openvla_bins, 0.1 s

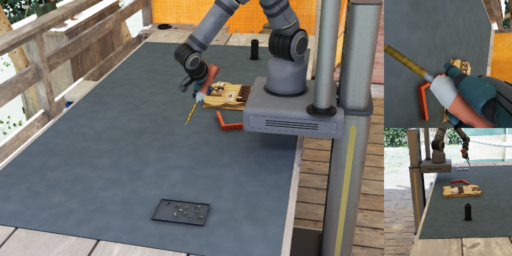R 72 -103 1589, 65 67 36, -25 -25 93, 0, tips 57 79 66, 18 27 69, 4 20 58. Base. Camera 831, -4 -89 -46

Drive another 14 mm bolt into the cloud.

131 119 141 135 124 124 0 128 128 128 128 128 128 128 128 128 128 128 128
